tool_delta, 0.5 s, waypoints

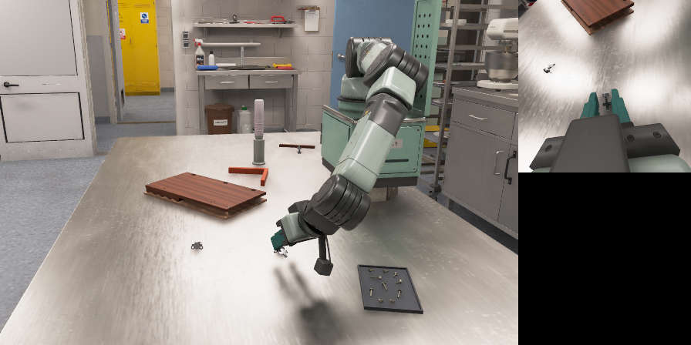R 53 408 862, -38 63 68, 87 1 49, 26. Camera 443, 0 29 96, 100 0 0

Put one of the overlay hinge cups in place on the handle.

R489500509499500501500
